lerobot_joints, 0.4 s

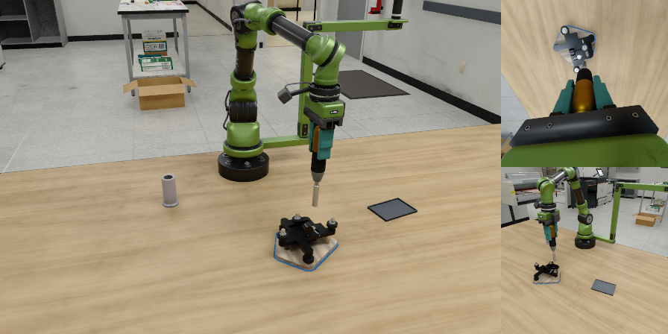R joints 12 19 31 86 -38 93 -103, 415 85 1007, -1 0 -100, -100 -8 1, 34. Camera 1237 -277 1404, -87 21 -45, 24 97 0
{"j1.pos": 12.2, "j2.pos": 18.7, "j3.pos": 30.9, "j4.pos": 85.9, "j5.pos": -37.8, "j6.pos": 93.4, "j7.pos": -103.1, "grip.pos": 36}

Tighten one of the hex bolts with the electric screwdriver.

{"j1.pos": 5.7, "j2.pos": 26.3, "j3.pos": 31.3, "j4.pos": 76.1, "j5.pos": -42.9, "j6.pos": 96.6, "j7.pos": -102.3, "grip.pos": 0}
